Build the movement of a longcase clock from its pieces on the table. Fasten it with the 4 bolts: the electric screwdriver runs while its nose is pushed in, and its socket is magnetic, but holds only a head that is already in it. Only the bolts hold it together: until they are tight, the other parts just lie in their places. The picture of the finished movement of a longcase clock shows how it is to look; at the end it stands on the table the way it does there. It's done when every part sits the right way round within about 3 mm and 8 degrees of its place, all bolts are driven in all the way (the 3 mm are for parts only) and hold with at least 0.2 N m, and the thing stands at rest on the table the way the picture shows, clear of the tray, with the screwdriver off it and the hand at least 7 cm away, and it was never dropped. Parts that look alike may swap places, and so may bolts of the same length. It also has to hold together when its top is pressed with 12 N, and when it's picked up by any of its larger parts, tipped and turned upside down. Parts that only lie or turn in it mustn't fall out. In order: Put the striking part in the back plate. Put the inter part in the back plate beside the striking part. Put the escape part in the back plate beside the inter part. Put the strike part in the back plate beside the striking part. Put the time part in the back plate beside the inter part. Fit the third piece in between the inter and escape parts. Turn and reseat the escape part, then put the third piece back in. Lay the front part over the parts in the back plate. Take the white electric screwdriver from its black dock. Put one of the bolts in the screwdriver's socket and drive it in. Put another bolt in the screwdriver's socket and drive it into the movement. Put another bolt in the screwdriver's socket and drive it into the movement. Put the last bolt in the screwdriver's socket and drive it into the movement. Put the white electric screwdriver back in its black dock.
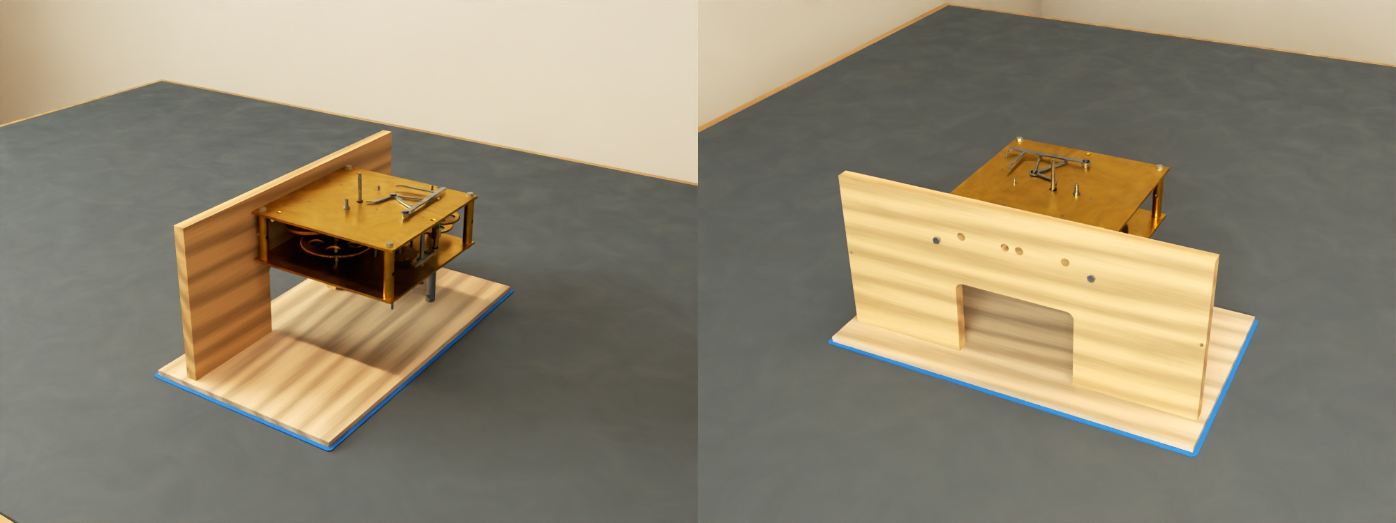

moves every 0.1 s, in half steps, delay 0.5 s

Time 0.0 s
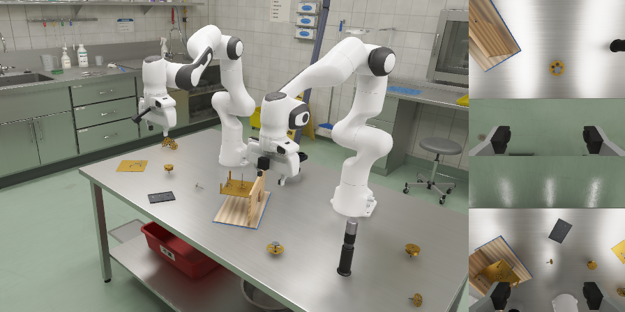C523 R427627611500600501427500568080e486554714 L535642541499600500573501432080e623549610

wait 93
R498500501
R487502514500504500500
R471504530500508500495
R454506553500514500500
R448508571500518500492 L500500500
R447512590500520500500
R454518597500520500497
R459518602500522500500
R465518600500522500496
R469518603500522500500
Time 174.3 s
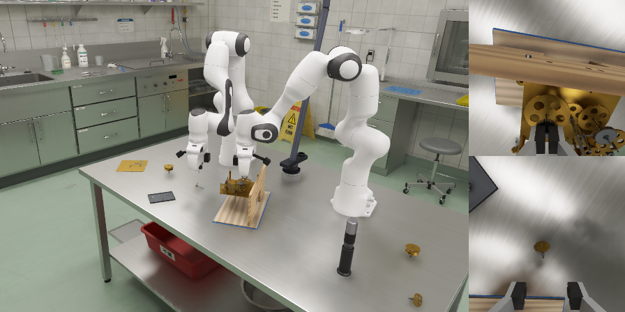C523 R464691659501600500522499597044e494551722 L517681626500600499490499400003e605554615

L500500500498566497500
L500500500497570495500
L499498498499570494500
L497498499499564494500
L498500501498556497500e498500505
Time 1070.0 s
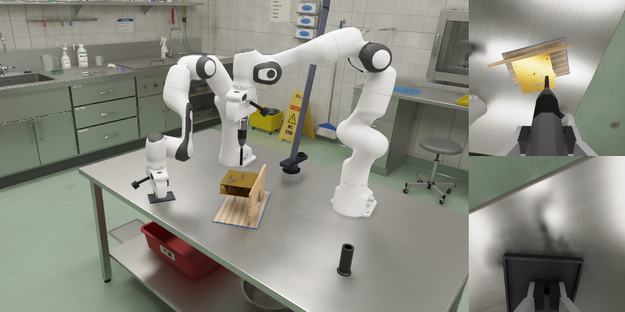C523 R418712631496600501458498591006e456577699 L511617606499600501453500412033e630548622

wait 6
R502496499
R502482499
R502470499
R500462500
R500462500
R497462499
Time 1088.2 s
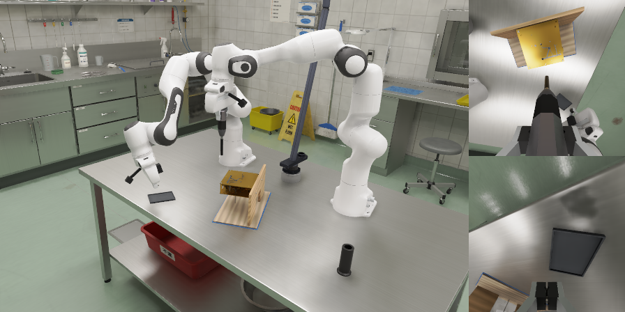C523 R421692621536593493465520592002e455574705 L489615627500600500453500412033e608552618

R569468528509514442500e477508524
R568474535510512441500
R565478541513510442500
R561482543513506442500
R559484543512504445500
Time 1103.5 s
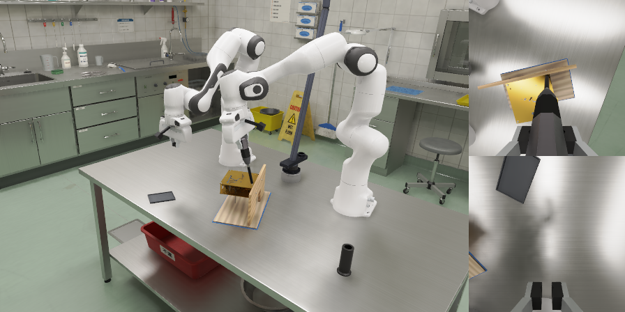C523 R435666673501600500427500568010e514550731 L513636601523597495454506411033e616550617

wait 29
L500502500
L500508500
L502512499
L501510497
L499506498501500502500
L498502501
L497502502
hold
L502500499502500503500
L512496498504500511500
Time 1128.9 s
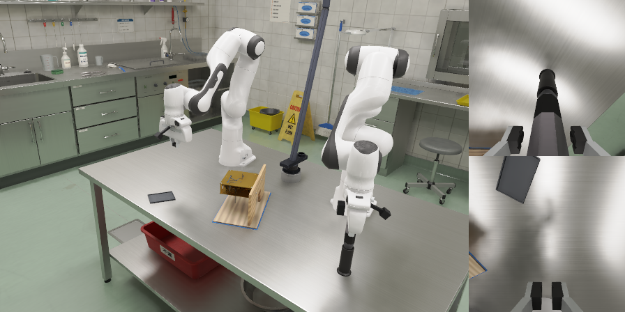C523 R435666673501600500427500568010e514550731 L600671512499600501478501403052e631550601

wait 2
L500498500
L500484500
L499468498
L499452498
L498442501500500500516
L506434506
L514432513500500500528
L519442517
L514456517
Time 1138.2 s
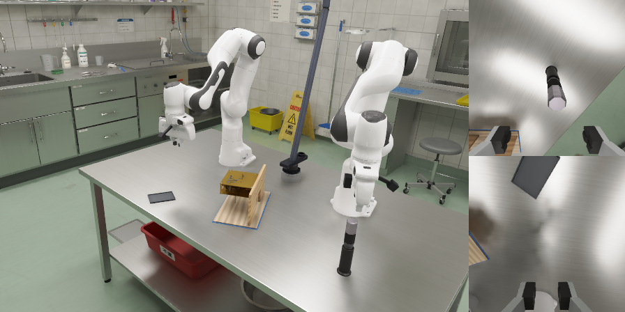C523 R439662669505600502416503555026e515550732 L603649516499600501478501403080e645549617

R554486442495444475500
R555486439492444474509
R556488436491444473500
R556490436490446471508
R558490435488448470500
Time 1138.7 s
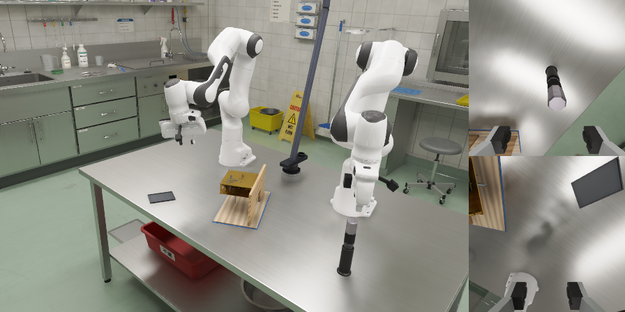C523 R452655655519598510402519507044e510549731 L603649516499600501478501403080e645549617

R556486436485448469507
R555488439483448470500
R555492439482450469500
R557494438481450467500
R554494437480452468503e440530456
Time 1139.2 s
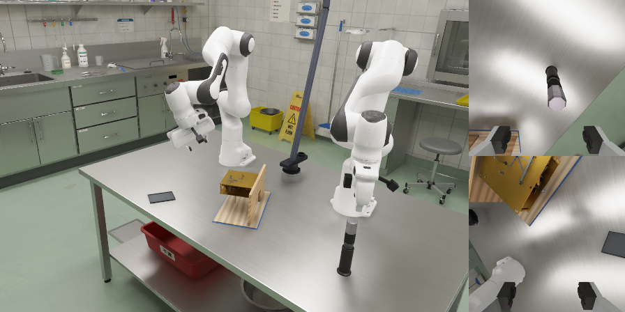C523 R467651639535592518419539456070e498550725 L603649516499600501478501403080e645549617

R556494436477454467500
R559496437476456465500
R560498439476456465500
R558498440475458464500
R553502440473460465500
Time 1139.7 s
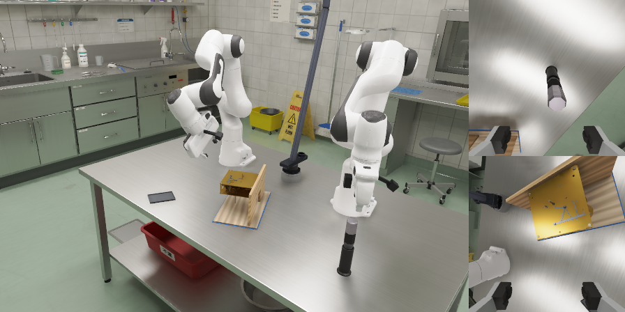C523 R481649622549584525462546420077e485555714 L603649516499600501478501403080e645549617

R552508441473464465500
R545508449476468470500
R536508459481476474500
R526504469485484481500
R518506478490490487500
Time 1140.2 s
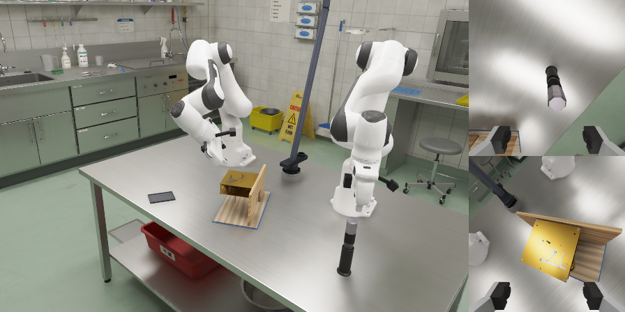C523 R496647606561573532513530406080e471566701 L603649516499600501478501403080e645549617

R509502488494494494500
hold
hold
hold
hold
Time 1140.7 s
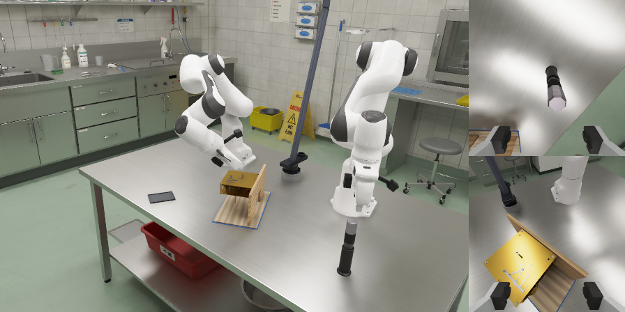C523 R507649594569562536543504410080e465580688 L603649516499600501478501403080e645549617

Re509494500
Re524484498
Re538480494
Re542480492
Re540482493
Re540486493
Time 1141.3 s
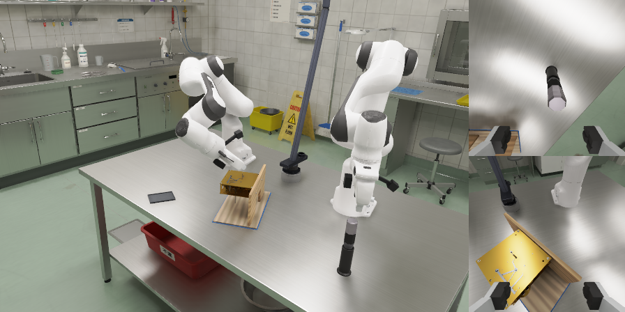C523 R508650592570562536546500411080e465582687 L603649516499600501478501403080e645549617

Re540488493
Re537490493
Re536492494
hold
hold
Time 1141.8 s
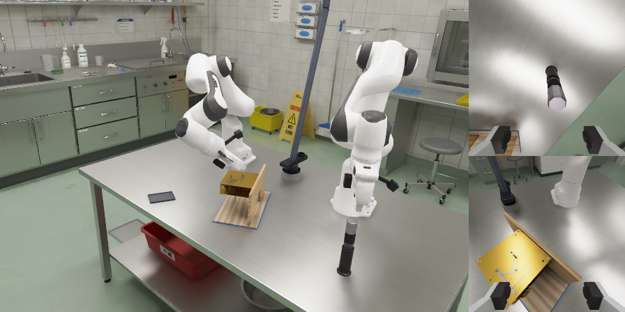C523 R508650592570561536546500411080e473577685 L603649516499600501478501403080e645549617

hold
hold
hold
hold
hold
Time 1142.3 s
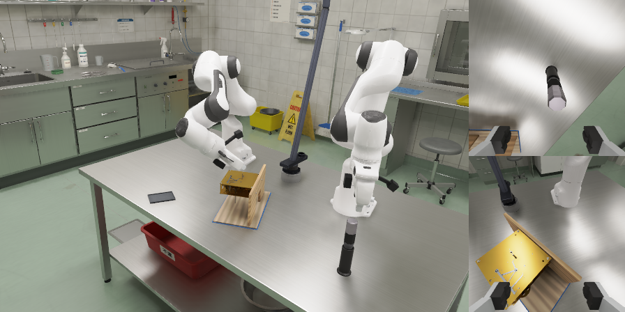C523 R508650592570561536546500411080e482575684 L603649516499600501478501403080e645549617

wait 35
R497496499
R490484494
R480468488
R470454483
R463446479
R459442477
R460444479
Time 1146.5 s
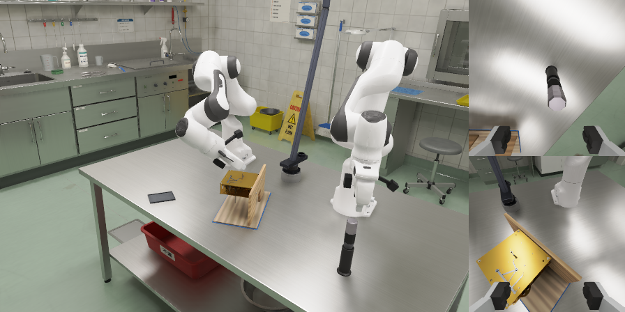C523 R508649592570561536546500411080e482575684 L603649516499600501478501403080e645549617

R467452482
R476466486
R487482493
hold
R500500500
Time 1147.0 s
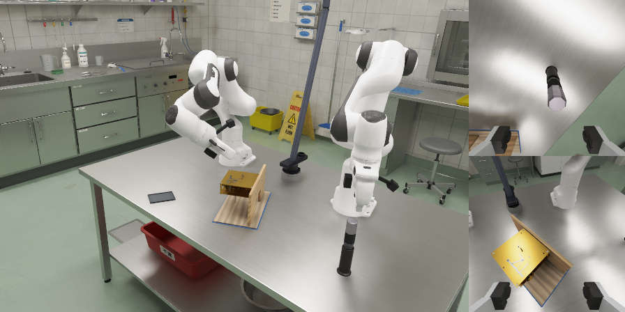C523 R499636587570562536546500411080e479578682 L603649516499600501478501403080e645549617

hold
hold
hold
hold
hold
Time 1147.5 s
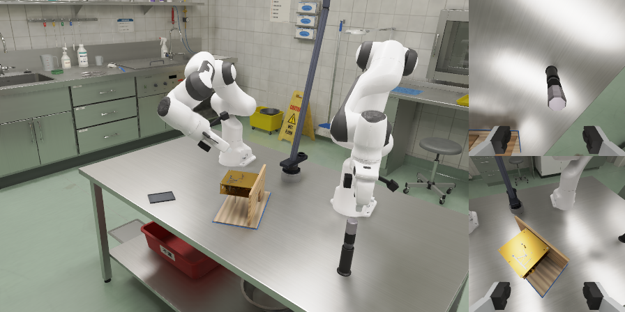C523 R494630585570562536546500411080e477581680 L603649516499600501478501403080e645549617

hold
hold
hold
hold
hold
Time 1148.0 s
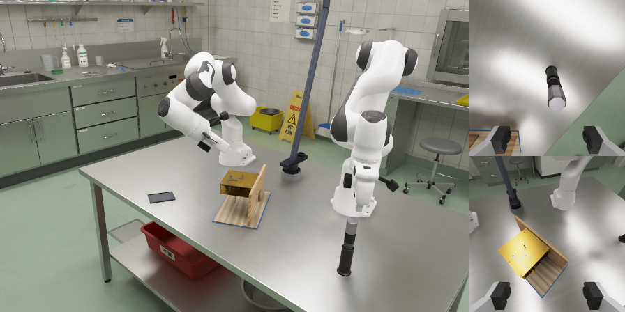C523 R494630585570562536546500411080e477582680 L603649516499600501478501403080e645549617

hold
hold
hold
hold
hold
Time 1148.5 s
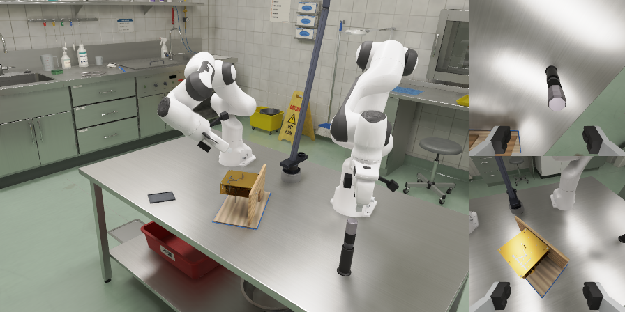C523 R494630585570562536546500411080e477582680 L603649516499600501478501403080e645549617

done
